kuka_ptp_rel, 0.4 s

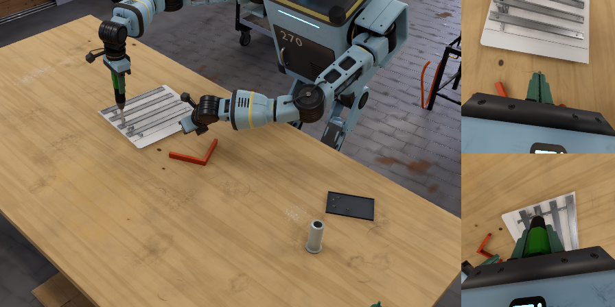R joints 111 41 -91 59 90 -87 28, 625 -384 937, 0 0 -100, -19 -98 0, 33. L joints 89 -1 -81 56 -85 58 -54, 527 -146 828, -11 -61 -79, -98 18 0, 2. Torso joints 436. Base. Camera 1605 1013 2036, -58 -51 -64, -68 73 3

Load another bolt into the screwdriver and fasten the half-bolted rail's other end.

R: PTP_REL {A1 0.83, A2 -0.09, A3 0.36, A4 0.00, A5 0.03, A6 -1.09, A7 0.08}
R: GRIP(0.1)
L: PTP_REL {A1 -0.02, A2 0.22, A3 -0.04, A4 0.44, A5 -0.09, A6 -0.07, A7 0.23}
L: GRIP(0.2)
